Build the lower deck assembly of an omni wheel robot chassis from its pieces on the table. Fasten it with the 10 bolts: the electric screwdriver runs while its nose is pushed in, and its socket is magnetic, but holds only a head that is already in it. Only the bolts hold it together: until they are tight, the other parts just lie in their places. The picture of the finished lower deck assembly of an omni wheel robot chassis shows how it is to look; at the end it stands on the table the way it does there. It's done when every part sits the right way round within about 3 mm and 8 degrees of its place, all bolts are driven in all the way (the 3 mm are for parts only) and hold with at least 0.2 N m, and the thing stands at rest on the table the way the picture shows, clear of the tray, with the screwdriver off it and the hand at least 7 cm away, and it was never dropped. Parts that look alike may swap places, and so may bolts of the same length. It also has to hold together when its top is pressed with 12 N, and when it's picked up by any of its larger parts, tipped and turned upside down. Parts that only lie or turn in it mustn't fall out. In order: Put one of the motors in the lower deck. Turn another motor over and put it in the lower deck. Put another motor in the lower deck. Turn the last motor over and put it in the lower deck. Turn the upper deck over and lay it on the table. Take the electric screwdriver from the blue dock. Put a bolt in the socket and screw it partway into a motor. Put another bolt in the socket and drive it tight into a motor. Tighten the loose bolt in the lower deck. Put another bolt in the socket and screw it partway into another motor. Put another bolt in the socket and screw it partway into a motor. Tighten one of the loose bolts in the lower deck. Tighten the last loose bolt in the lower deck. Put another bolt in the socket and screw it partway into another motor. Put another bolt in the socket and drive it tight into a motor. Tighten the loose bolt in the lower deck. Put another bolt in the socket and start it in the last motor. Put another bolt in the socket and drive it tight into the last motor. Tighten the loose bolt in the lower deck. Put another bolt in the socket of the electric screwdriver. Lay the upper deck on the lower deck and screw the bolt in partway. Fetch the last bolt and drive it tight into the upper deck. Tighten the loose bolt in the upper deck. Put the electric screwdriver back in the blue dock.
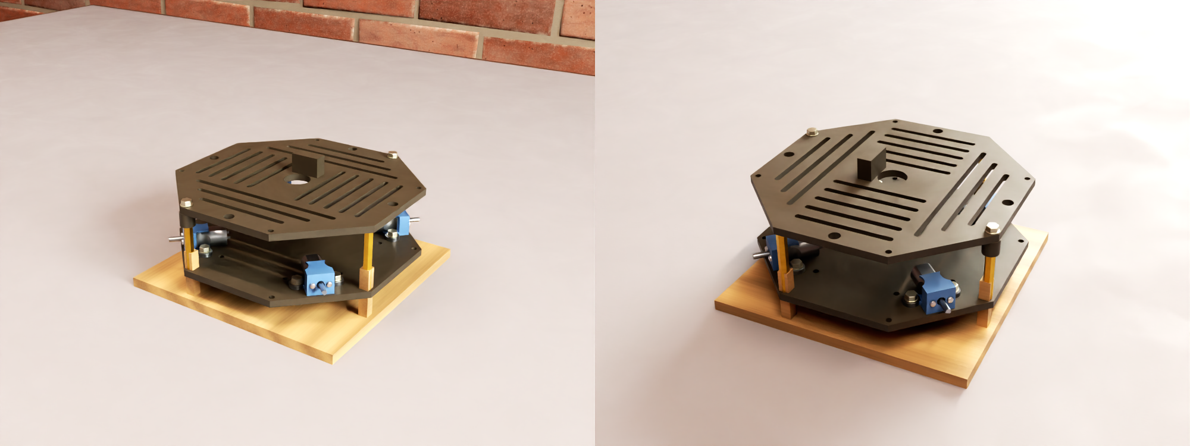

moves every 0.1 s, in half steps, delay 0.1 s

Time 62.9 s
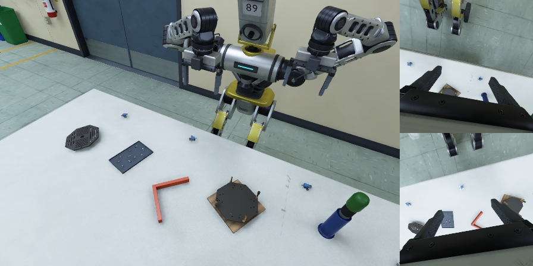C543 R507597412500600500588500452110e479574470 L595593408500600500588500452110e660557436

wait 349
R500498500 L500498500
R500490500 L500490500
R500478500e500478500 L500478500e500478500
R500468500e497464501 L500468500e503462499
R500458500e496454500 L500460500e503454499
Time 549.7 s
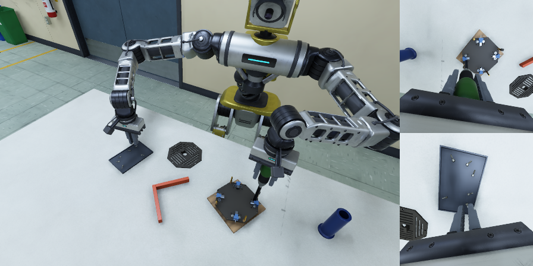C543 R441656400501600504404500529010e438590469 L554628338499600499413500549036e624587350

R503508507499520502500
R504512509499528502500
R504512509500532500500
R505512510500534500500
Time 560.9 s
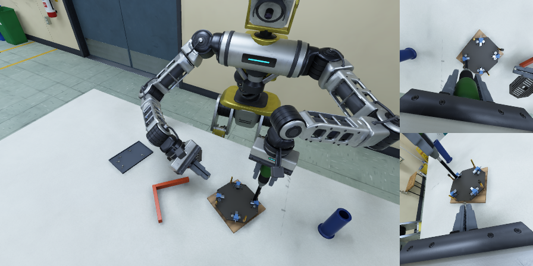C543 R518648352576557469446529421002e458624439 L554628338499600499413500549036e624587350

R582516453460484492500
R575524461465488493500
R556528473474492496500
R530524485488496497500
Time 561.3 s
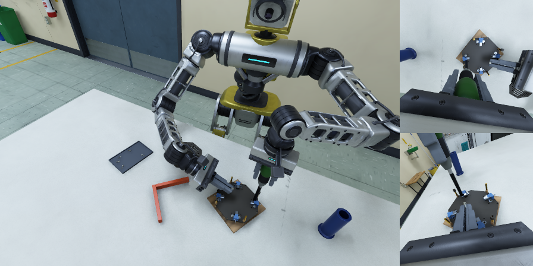C543 R536651342585541465460505409002e471632430 L554628338499600499413500549036e624587350

R510518495
R505514499
R505514499
R505514499
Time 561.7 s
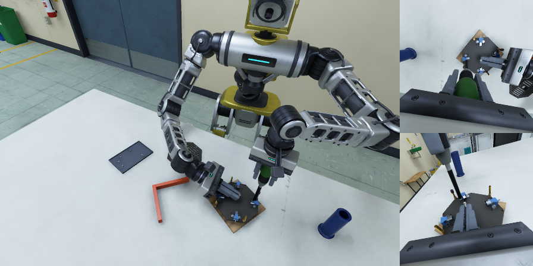C543 R541655340586538465462501408002e476634429 L554628338499600499413500549036e624587350

R505512499
hold
L500500500
hold
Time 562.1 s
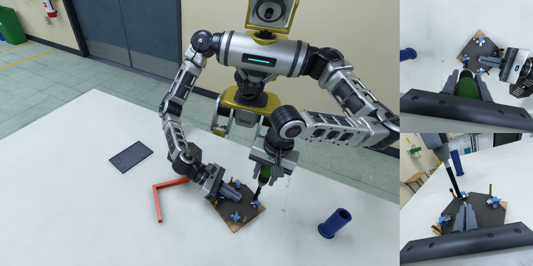C543 R541656339586537464461500408002e477635429 L554628338499600499413500549036e624587350

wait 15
R502510501
R499514502 L500498500
R499516502 L500494500
R499516502502500504500 L500490500
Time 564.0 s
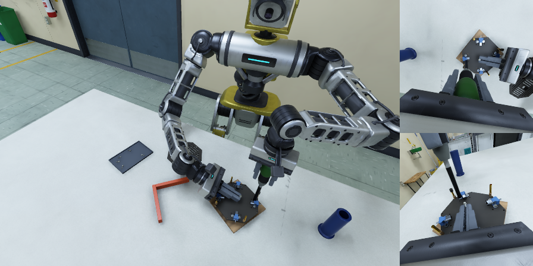C543 R541656339586536464462500408002e477635429 L554628338499600499413500549036e624587350

L500484500
L500484500
R499514502 L500488493
R500512500 L496492479
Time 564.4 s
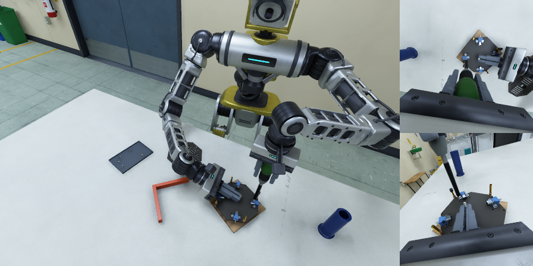C543 R541656339586536464462500408002e477635429 L554625338499600499413500549036e624586350

R500510500 L493498473
R502508501 L493504473
L498506480
L499506490
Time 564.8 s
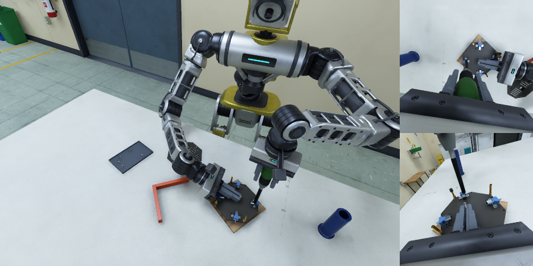C543 R541656339586537464462500408002e477635429 L553625333499600499413500549036e622585350

L499506497
L499506502
L501506503
hold
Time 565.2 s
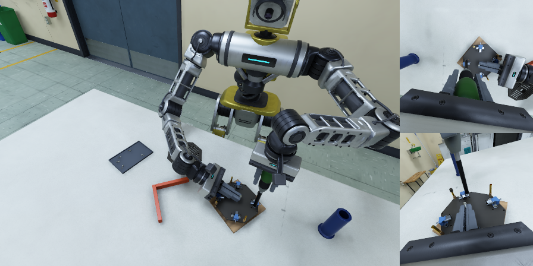C543 R541656339586537464461500408002e477635429 L553626332499600499413500549036e622586350

hold
hold
L500500500
L500504500
hold
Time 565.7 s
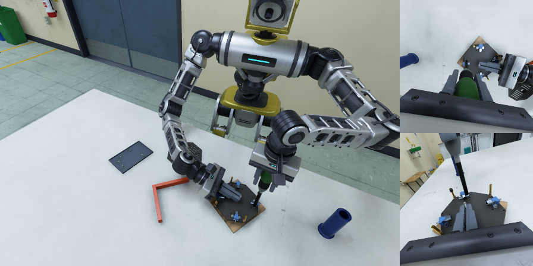C543 R541656339586537464461500408002e477635429 L553627333499600499413500549036e622586350

hold
hold
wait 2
Re479482492
hold
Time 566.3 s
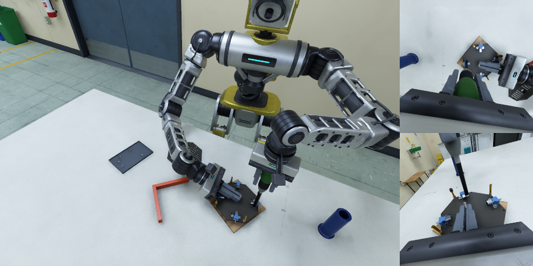C543 R541656339586537464461500408002e477635429 L553627333499600499413500549036e622586350

R500508500
hold
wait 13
L500498500
hold
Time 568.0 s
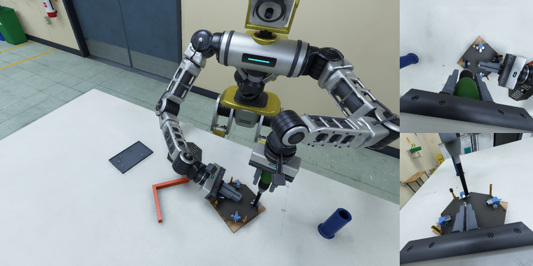C543 R542656339586537465462500408002e474632428 L553627333499600499413500549036e622586350

L501496498
L501498498
L499500497
L498504499
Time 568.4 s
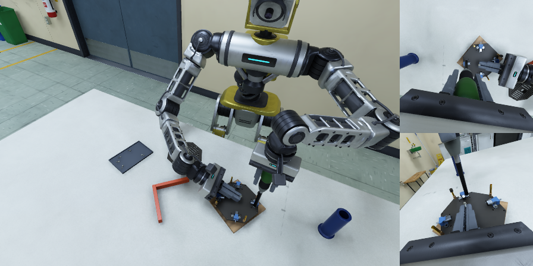C543 R542656339586537465462500408002e474632428 L553627333499600499413500549036e622586350

L500502500
hold
hold
hold
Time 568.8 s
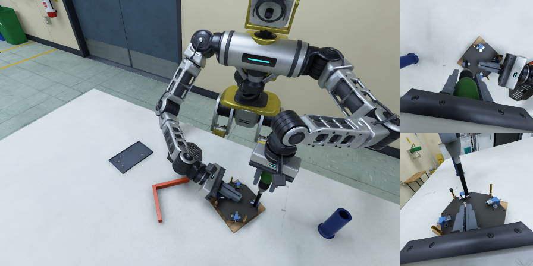C543 R542656339586537465462500408002e474632428 L553627333499600499413500549036e622586350

hold
hold
hold
hold
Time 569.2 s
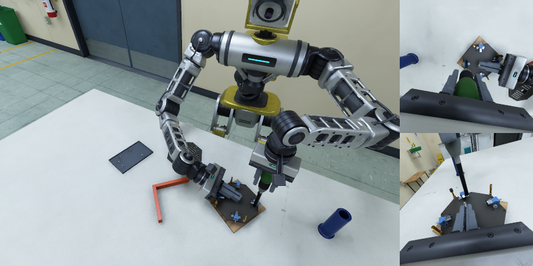C543 R542656339586537465462500408002e474632428 L553627333499600499413500549036e622586350

hold
hold
hold
hold
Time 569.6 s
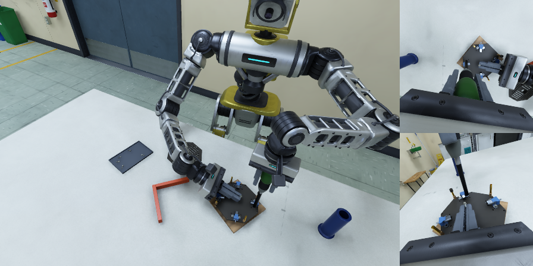C543 R542656339586537465462500408002e474632428 L553628333499600499413500549036e622587350

hold
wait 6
L500498500
L500504500
L500508500
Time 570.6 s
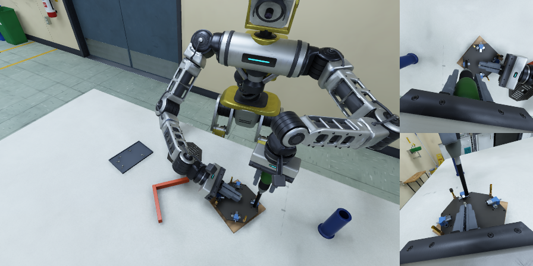C543 R542656339586537465462500408002e474632428 L553628333499600499413500549036e622587350

L499510497503500499500
L499510495505500499500
L500508493505500499500
L500508493505500499500
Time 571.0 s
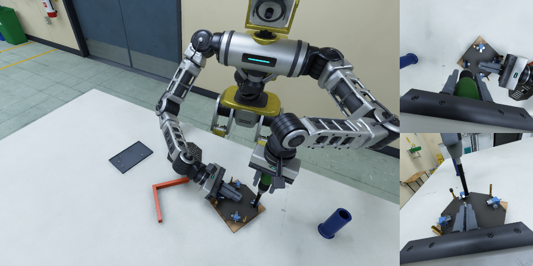C543 R542656339586537464462500408002e474632428 L553628332500600501413499549036e622587350

L500510493505500499500
L499510495505500499500
hold
L499508497
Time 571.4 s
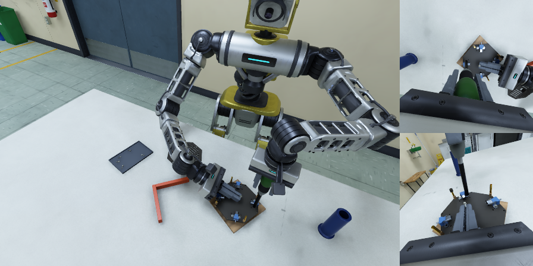C543 R542656339586537464462500408002e474632428 L553629331500600505413498548036e620587350

hold
hold
L500510500
hold
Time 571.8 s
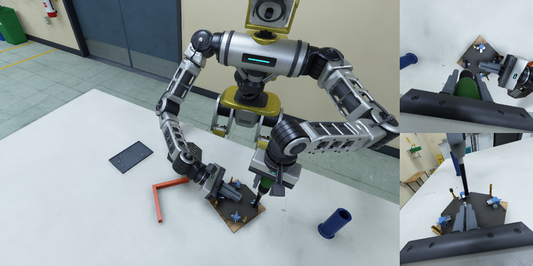C543 R542656339586537464462500408002e474632428 L552629331501600506413498548036e620587350

hold
hold
hold
L501510498
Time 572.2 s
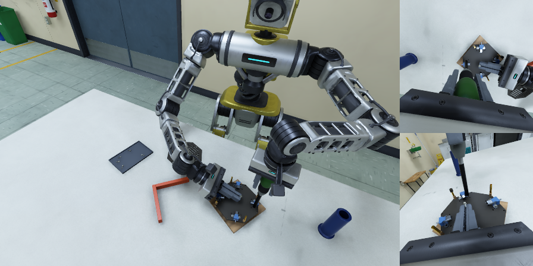C543 R542656339586537464462500408002e474632428 L552629331500600505413498548036e620587350

hold
hold
hold
L498510499
